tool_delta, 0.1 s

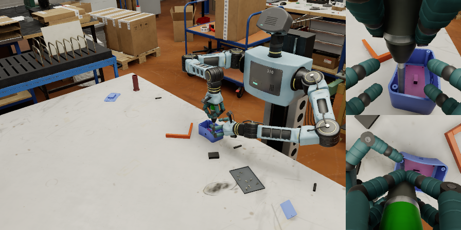R 158 775 1288, 0 100 0, -74 0 68, 0, tips 21 -3 126, 19 8 128, -19 10 129, -19 -13 130. L 166 837 1284, -66 29 69, 72 0 69, 54, tips 19 35 118, 19 -35 118, -19 -35 118, -19 35 118. Base. Camera 929, -3 51 86, 100 6 0

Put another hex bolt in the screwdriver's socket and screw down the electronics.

R496500500500500500500t497512492i500472481m500470479r500533478 L500500500500500500501t500500500i500500500m500500500r500500500 B500500500
